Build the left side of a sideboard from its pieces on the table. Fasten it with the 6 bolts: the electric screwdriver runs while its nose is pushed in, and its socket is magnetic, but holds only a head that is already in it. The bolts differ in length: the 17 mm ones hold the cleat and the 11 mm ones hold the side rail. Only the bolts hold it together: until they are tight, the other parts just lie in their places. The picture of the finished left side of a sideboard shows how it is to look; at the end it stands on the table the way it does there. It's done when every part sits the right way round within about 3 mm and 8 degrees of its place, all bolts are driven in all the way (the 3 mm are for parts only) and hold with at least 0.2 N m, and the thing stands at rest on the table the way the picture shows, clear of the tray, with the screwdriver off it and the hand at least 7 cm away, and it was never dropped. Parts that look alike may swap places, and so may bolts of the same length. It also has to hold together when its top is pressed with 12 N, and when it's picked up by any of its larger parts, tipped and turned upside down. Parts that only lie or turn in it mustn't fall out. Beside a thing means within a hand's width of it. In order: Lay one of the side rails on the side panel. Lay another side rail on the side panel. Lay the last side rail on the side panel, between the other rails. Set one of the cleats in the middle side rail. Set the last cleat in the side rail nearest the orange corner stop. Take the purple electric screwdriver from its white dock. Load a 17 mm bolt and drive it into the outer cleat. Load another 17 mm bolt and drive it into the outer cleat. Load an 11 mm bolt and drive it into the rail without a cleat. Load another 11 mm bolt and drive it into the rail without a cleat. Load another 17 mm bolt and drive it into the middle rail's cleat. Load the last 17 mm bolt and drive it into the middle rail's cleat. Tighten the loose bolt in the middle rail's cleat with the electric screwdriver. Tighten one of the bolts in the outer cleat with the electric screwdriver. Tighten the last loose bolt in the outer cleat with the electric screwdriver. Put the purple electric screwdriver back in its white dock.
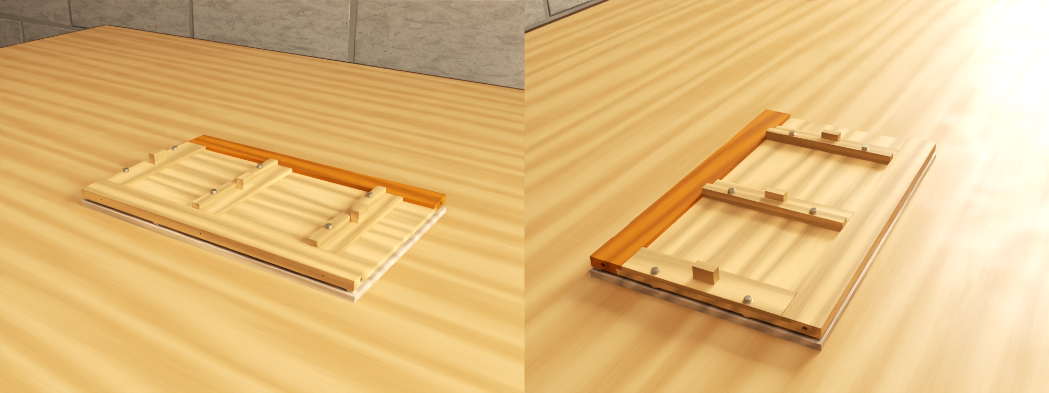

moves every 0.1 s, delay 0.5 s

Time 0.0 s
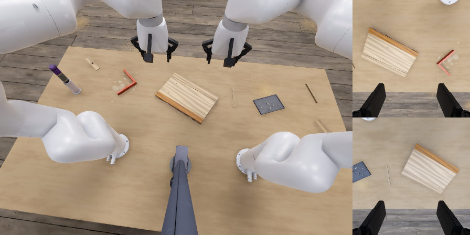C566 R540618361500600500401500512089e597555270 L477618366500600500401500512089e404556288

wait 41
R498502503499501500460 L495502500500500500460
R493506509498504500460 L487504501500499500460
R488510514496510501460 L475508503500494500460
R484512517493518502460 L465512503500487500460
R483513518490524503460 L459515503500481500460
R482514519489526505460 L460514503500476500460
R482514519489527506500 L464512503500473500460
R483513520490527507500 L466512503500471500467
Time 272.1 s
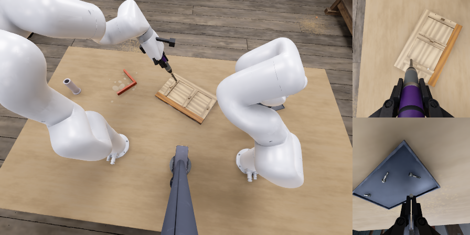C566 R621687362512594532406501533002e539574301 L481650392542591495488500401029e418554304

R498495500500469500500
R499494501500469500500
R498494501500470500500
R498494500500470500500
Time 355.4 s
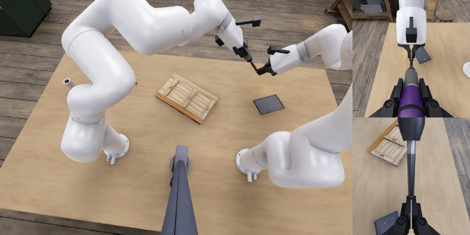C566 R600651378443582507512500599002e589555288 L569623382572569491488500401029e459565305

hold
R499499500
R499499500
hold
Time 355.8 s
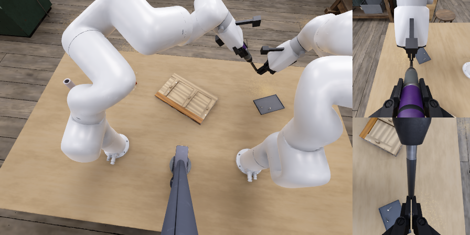C566 R600650378464593505512500599002e569557290 L569623382572569491488500401029e459565305

hold
hold
hold
hold
hold
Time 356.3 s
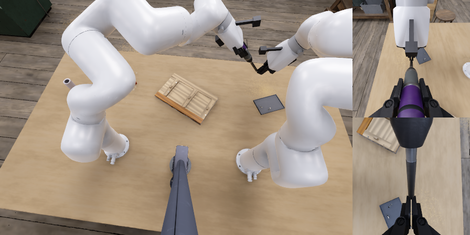C566 R600650378464593505512500599002e567557290 L569623382572569491488500401029e459565305

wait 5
L502501499
L502502498
L502503497
L502503497
L503503498
L504503498
hold
L503504497
L503504497
hold
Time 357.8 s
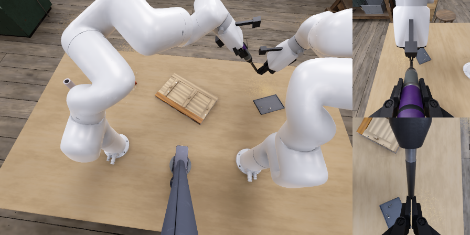C566 R600650378464593505512500599002e568557290 L569623381572569492488500401029e459565305

L504503497
hold
L503502497
hold
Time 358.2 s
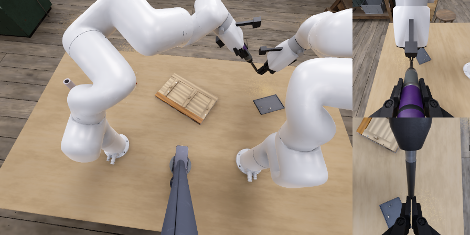C566 R600650378465593505513500599002e567557290 L569624381572568492488500401029e460566305

L501500498
R497500501500499500500 L500497499
L499495500
R502500499500501500500 L500499501500500499500
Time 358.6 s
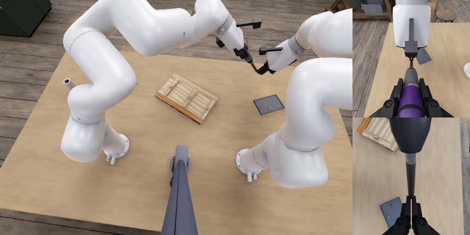C566 R600650378464593505512500599000e568557290 L570624381572569492488500401029e460566305

L501499501500500499500
R501501499
hold
hold
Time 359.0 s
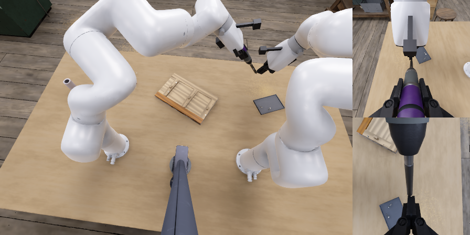C566 R600650378465593504512500599000e567557290 L569625381571570492488500401029e460566305

hold
hold
hold
hold
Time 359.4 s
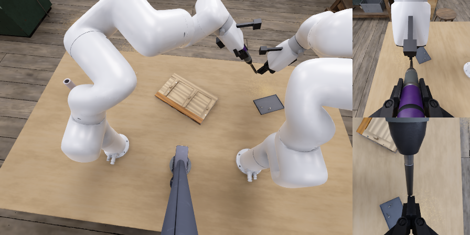C566 R600650378465593505513500599000e567557290 L570625381571569492488500401029e460566305

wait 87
R500500500500500500514
R500500500500500500511
hold
hold
hold
Le495497505
Le489495511
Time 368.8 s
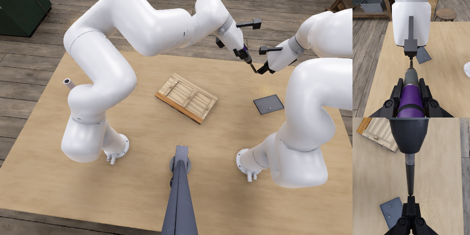C566 R600650378465593505513500599003e567557290 L570625381571570492488500401029e460566305

Le486495514
Le487495514
Le488496513
L499499500e488497513
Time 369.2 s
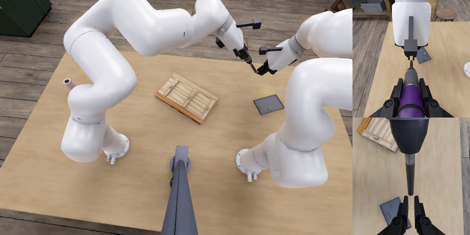C566 R600650378465593505513500599011e567557290 L570624381571569492488500401029e459566306

Le489498513
R502495500 L495494500
R505487499 L488488499e485494501
R511485496500505498500 L480489494501500503500
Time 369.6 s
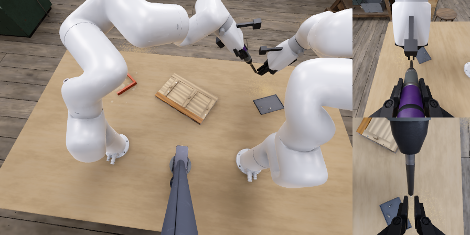C566 R600650378465593505513500599011e567557290 L570624381571569492488501401029e454564312

R515490490499513496500 L475497487501500510500
R516500487498521494500 L478506478501501515500
R514506486497525493500 L481509479502500518500
R511512486496527493500 L484512480502500519500
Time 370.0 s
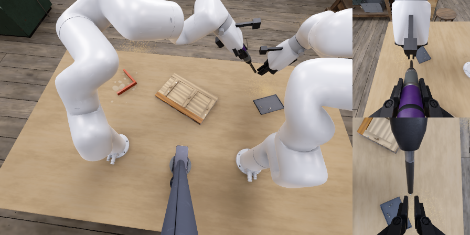C566 R601648377465593505513500599011e566557290 L568623381572569492488500401029e449562314

R511513487496527492500 L485515478502500519500
R511514487495527492500 L486515478502500520500
R510514489494527493500 L487515480502500520500
R510515488493528494500 L487516479502500520500
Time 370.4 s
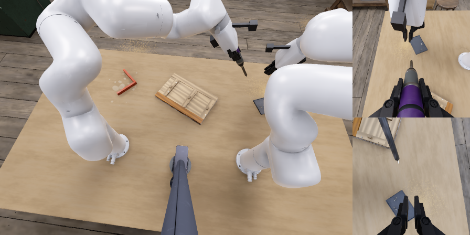C566 R607647373474596510538500593011e554561289 L558623375558581494488501401029e443559310

R509514488493527494500 L487517479502500519500
R509514488493527495500 L488518479502500518500
R507515489493526496500 L489519481501500515500
R508516488492527497500 L491519484501500510500
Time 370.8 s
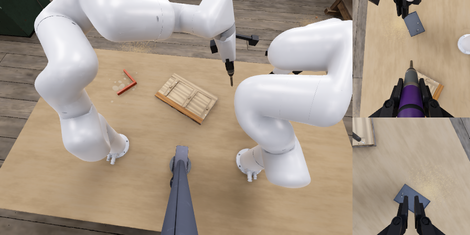C566 R612652368488599511570501571011e542568290 L553629366534594497488501401029e444559308

R507515489492525497500 L495516490
R507513489494520498500 L497514494500500502500
R504511491496512499500 L499510498
R503507494498506500500 L500505499
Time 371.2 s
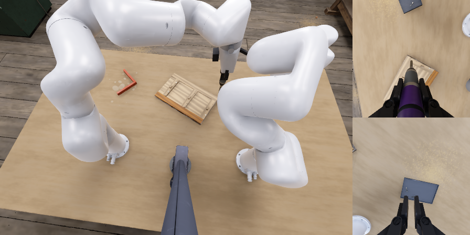C566 R615659362499600501594501534011e536575294 L547638357508600499488500401029e448560307

R501503498 L500503500
hold
hold
hold
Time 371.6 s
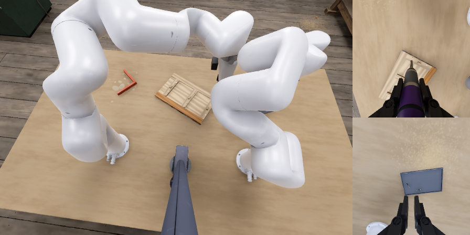C566 R618664358500600493600500510011e534579300 L546643355505600500488500401029e449560307

hold
hold
Re510487493
Re525470482
Re538461474
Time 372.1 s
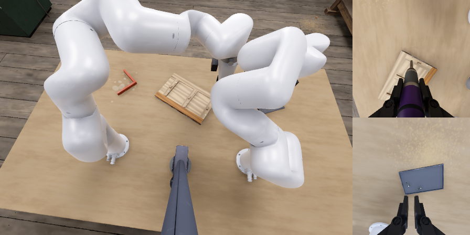C566 R618665358500600493600500509011e534579300 L546644355505600500488500401029e449561307

Re542463473
R500500500e543469474
Re541476477
Re538481480
Re529488486
